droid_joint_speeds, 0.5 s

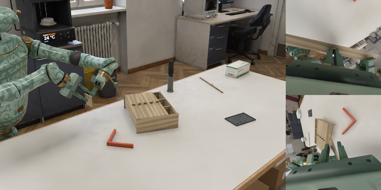R joints 97 44 -82 113 77 -70 -47, 595 -98 241, 62 38 -68, -35 -64 -68, 26. L joints 85 13 -65 55 146 -109 84, 568 6 180, -35 -65 -68, 30 -76 57, 7. Torso joints 253. Base. Camera 1100 -1331 834, -17 90 -41, 98 19 0

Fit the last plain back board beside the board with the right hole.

[0.04, 0.05, 0.01, 0.08, 0.06, -0.04, 0.03, 0.76, 0.00, 0.00, 0.00, 0.00, 0.00, 0.00, 0.00, 1.00, 0.000, 0.000, 0.000, 0.000]
